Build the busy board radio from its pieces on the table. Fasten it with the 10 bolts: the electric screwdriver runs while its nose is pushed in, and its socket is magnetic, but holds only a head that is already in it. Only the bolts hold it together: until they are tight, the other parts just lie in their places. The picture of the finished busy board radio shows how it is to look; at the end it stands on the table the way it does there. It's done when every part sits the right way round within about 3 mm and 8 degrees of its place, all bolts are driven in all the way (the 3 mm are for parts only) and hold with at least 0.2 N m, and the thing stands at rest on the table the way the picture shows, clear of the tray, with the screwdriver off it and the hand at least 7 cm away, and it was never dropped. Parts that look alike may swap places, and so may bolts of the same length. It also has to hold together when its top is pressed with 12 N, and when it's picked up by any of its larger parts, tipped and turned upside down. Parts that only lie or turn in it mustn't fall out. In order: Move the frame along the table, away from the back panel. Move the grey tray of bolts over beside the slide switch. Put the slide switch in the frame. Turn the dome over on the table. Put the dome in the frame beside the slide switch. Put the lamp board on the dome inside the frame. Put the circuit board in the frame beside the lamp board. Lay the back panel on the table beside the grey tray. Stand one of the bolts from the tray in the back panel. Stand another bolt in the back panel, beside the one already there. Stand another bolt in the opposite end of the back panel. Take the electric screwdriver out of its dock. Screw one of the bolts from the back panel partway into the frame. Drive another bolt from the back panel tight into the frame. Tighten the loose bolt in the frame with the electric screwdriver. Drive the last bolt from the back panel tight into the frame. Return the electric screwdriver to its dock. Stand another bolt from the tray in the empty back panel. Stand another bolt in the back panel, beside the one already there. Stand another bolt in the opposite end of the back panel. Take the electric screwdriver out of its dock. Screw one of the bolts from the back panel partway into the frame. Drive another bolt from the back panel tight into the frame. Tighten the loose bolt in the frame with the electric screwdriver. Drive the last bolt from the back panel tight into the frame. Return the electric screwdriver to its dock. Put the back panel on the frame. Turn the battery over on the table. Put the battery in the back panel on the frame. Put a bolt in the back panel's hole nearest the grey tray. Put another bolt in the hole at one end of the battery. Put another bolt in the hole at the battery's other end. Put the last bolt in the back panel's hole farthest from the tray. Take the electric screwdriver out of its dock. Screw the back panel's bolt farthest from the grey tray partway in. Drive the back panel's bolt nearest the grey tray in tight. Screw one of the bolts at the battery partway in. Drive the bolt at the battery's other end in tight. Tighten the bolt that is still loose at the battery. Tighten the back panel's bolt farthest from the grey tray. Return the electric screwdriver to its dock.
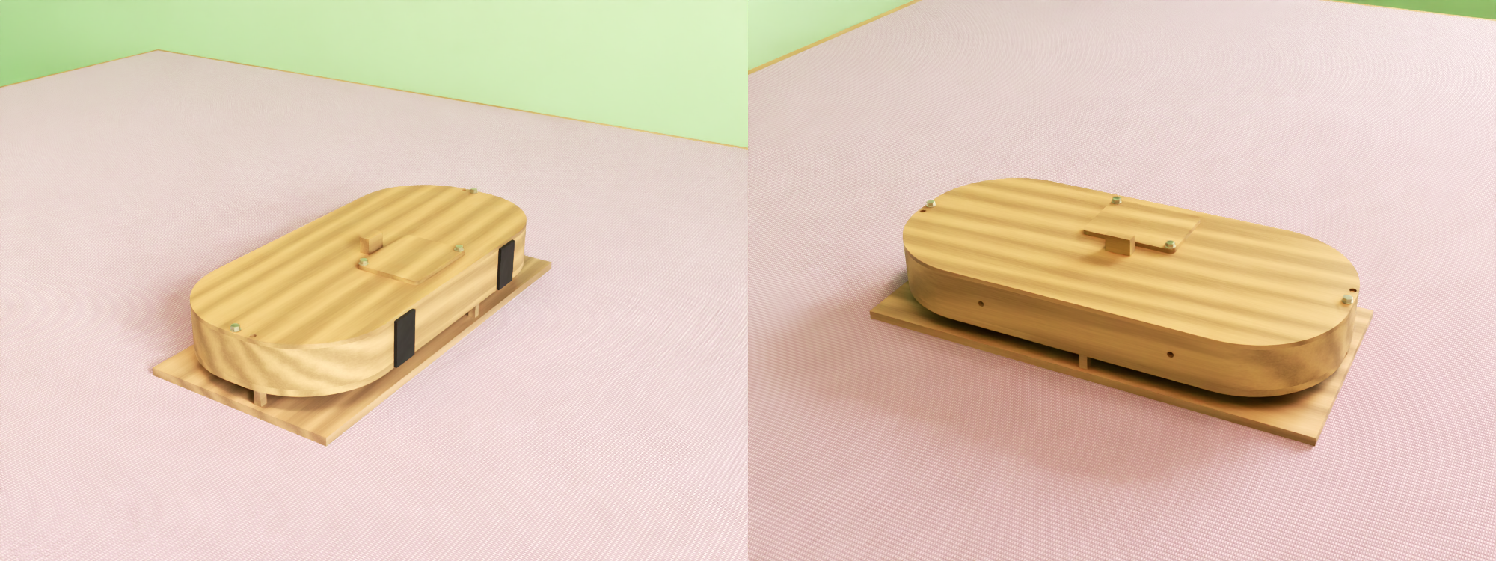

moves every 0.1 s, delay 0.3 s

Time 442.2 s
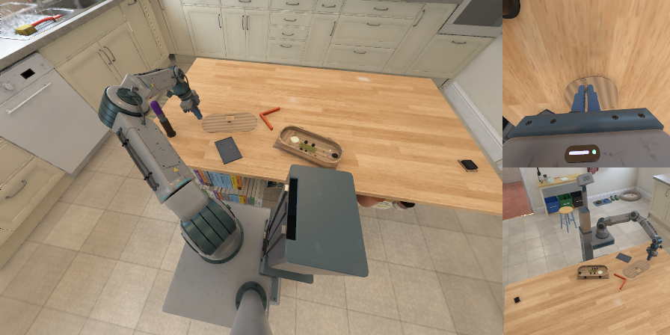C559 R435651424523597499514498599005e415574340 E420558

hold
R500501500
R499506499498500500500
R497511499497501501500
R497513500
R498512501499500501500
R500509500
R500505500
R500503500
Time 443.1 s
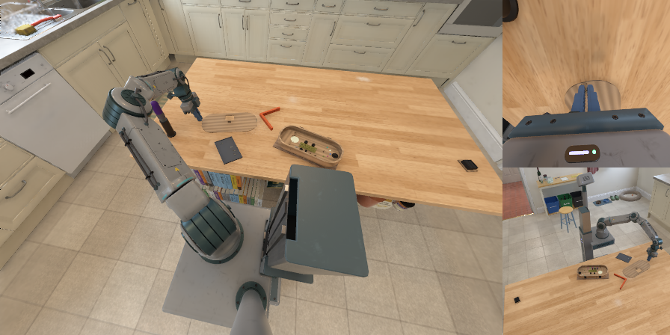C559 R434655424522597496515501599005e415577342 E420558

R499504500
hold
R500501500
hold
hold
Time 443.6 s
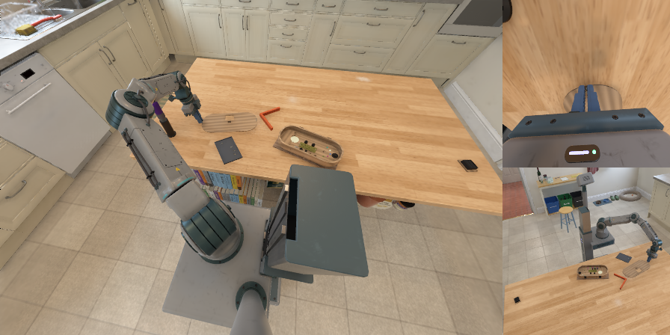C559 R434658424522598495514502599005e415579343 E420558

hold
hold
hold
R500500500500500500514
R500500500500500500510
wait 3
